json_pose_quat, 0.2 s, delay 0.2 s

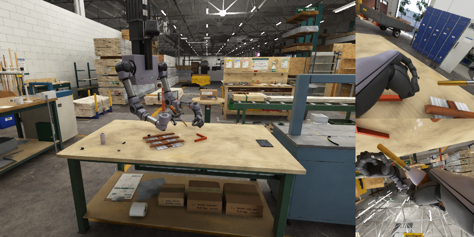R 462 38 1031, 36 80 49, -64 59 -49, 0, tips 35 63 104, 21 37 69, 5 36 68, -11 31 64, -25 29 61. L 544 83 896, -6 -86 -51, -99 13 -9, 0, tips 16 -42 108, 21 -52 109, 5 -44 67, -12 -42 59, -28 -39 54. Base. Camera 1440 -1221 1384, -61 75 -26, 77 64 0
{"right": {"position": [0.462, 0.038, 1.031], "rotation": [0.829, -0.387, 0.328, 0.235], "gripper": 0.000, "thumb": [0.035, 0.063, 0.104], "index": [0.021, 0.037, 0.069], "middle": [0.005, 0.036, 0.068], "ring": [-0.011, 0.031, 0.064], "little": [-0.025, 0.029, 0.061]}, "left": {"position": [0.544, 0.083, 0.896], "rotation": [0.343, 0.558, -0.668, 0.354], "gripper": 0.000, "thumb": [0.016, -0.042, 0.108], "index": [0.021, -0.052, 0.109], "middle": [0.005, -0.044, 0.067], "ring": [-0.012, -0.042, 0.059], "little": [-0.028, -0.039, 0.054]}, "base": [0.000, 0.000, 0.000]}

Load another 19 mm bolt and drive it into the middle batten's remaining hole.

{"right": {"position": [0.462, 0.038, 1.033], "rotation": [0.827, -0.391, 0.330, 0.234], "thumb": [0.034, 0.065, 0.102], "index": [0.021, 0.044, 0.058], "middle": [0.006, 0.046, 0.058], "ring": [-0.011, 0.041, 0.053], "little": [-0.026, 0.038, 0.048]}, "left": {"position": [0.527, 0.030, 0.887], "rotation": [0.383, 0.518, -0.655, 0.395], "thumb": [0.017, -0.044, 0.107], "index": [0.021, -0.048, 0.106], "middle": [0.005, -0.044, 0.066]}}
